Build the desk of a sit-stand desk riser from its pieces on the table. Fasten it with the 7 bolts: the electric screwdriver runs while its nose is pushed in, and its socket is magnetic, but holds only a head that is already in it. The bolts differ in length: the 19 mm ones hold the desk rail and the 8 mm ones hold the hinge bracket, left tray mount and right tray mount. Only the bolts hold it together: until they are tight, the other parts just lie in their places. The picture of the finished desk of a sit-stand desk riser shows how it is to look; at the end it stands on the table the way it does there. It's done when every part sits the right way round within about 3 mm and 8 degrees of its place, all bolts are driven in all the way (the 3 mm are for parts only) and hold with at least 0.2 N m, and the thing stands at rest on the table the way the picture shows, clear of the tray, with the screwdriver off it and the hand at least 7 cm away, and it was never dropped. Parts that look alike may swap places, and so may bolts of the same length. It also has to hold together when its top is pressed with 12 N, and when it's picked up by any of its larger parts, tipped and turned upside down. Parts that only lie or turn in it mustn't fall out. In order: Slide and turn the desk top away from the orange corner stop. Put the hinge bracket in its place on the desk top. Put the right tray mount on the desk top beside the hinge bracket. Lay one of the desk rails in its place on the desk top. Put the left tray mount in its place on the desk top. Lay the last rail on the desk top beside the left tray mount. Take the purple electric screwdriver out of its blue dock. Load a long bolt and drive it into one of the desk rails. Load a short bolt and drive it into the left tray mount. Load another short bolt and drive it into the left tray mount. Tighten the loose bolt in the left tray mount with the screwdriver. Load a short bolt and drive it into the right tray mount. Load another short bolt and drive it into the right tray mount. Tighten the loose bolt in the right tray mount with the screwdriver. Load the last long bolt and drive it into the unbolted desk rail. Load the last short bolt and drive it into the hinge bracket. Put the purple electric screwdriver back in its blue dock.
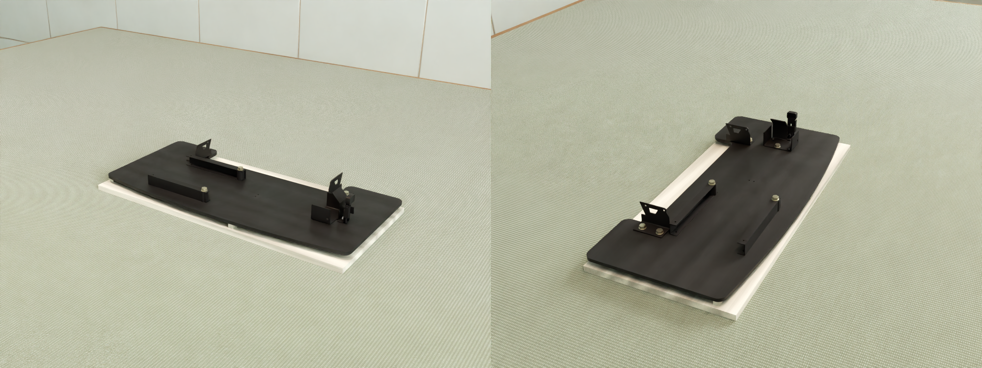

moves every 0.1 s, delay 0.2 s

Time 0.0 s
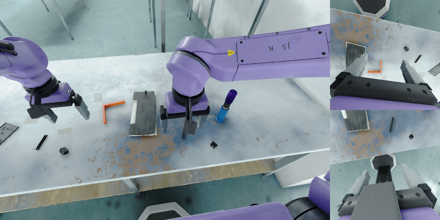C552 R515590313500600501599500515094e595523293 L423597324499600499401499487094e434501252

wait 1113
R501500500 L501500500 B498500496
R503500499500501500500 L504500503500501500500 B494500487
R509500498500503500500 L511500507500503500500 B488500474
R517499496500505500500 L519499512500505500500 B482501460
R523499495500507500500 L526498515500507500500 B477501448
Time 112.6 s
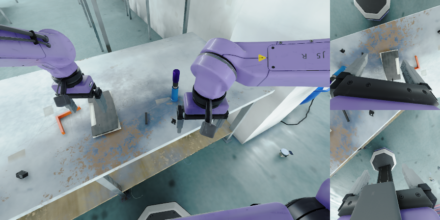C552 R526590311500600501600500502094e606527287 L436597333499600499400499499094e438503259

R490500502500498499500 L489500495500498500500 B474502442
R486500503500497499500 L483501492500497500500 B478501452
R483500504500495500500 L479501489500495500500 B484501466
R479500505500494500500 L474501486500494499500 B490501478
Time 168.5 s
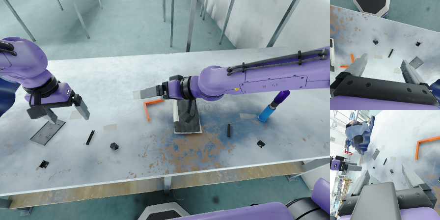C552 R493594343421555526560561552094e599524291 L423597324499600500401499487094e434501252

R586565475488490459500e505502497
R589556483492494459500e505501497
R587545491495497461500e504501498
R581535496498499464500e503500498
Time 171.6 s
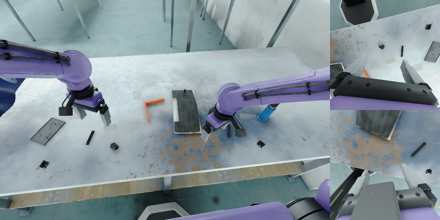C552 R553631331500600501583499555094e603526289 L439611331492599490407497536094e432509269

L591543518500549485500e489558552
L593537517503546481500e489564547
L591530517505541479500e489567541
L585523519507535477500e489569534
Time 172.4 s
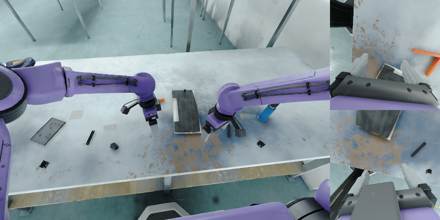C552 R553631331500600501583499555094e603526289 L489635343510599491475511596094e427545298

L525508525508507485500e493551505
Re501503499 L516508523507504488500e493543502
L509506520506502491500
L505504515504501493500e496524500
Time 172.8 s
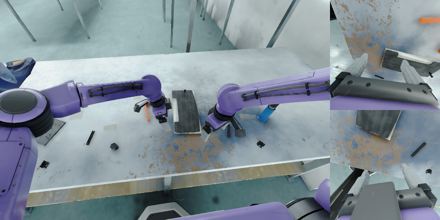C552 R553632331500600501583499555094e603526289 L506638351531595497496504600094e425563302

Re499499502 L502504508
Le497510499
L500500502501500499500
hold
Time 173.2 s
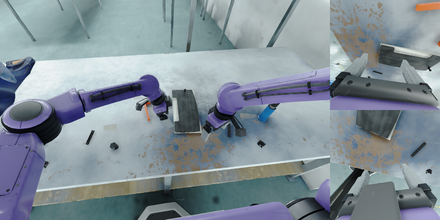C552 R553631331500600501583499555094e604526289 L508639356539592501498500600094e424571303

R500500500 L500500500
hold
hold
hold
hold
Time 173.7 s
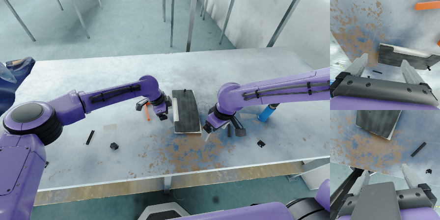C552 R553631331500600501583499555094e604526289 L508640357540592502498499600094e423572302

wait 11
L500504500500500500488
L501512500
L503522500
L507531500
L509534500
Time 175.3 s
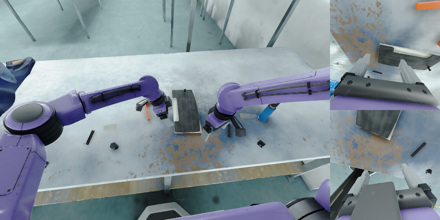C552 R553631331500600501583499555094e604526289 L508641357540592501498499600082e423573303

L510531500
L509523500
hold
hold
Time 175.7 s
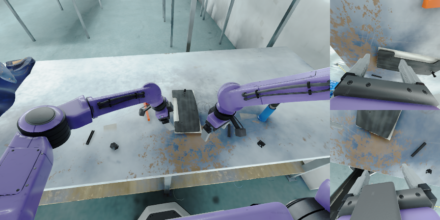C552 R553631331500600501583499555094e604526289 L510649357540592501498499600082e427578303

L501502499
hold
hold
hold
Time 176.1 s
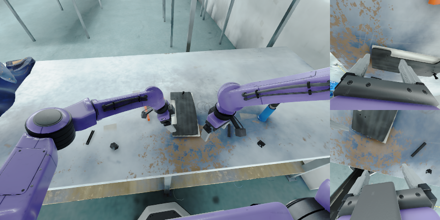C552 R553631331500600501583499555094e604526289 L512654357540592501498499600082e429579303

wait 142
L498500496500500502500e498501499
L495500488500500505500
L491500478500499509500
L487499469500499513500
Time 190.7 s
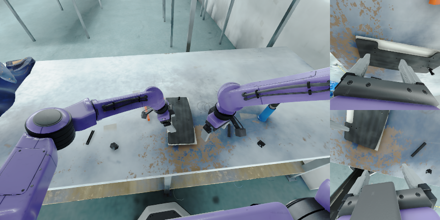C552 R553631331500600501583499555094e604526289 L512654357540592502498499600082e429579303

L486499465500498514500
L486498467500499514500
L489499475499499511500
L493499484
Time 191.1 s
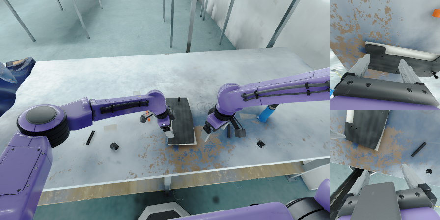C552 R553632331500600501583499555094e604526289 L509654349529596502497499600082e426575303

hold
hold
hold
L500500500
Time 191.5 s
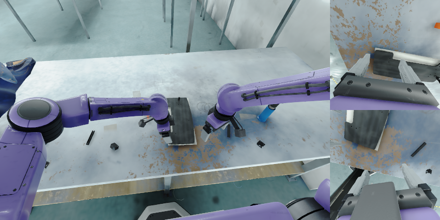C552 R553632331500600501583499555094e603526289 L506654343521598502496499600082e426570303

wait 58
L500501500
L500503499
L500505499
L501507499e500507500
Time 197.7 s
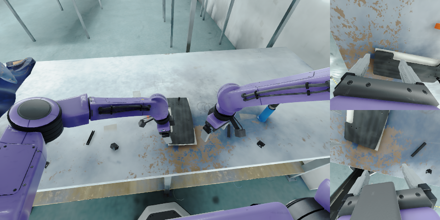C552 R553632331500600501583499555094e603526289 L506654342520598501496499600082e426570303

L501507499
L501508499
L500507499
L500508499
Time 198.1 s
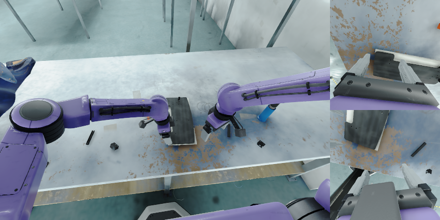C552 R553631331500600501583499555094e604526289 L506656342520598501496499600082e427571303

L500508500
L501508500
L501508500
L501508499
